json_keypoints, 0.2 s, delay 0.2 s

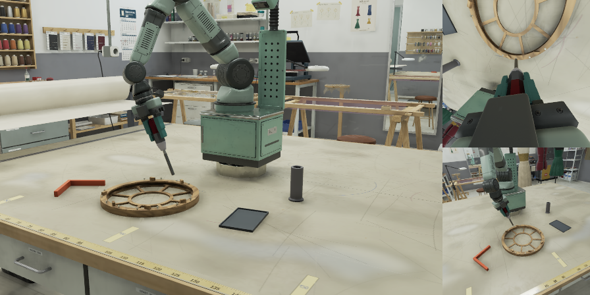R 323 -143 181, -13 32 -94, 19 -92 -34, 32. Camera 1460 827 465, -83 -52 -22, -53 85 0
{"arm": {"points": [338.4, -181.6, 294.1, 318.5, -119.5, 190.2, 328.1, -167.3, 172.7]}}

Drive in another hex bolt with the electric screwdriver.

{"arm": {"points": [325.4, -151.0, 313.7, 319.8, -132.0, 194.9, 323.9, -151.5, 193.3]}}
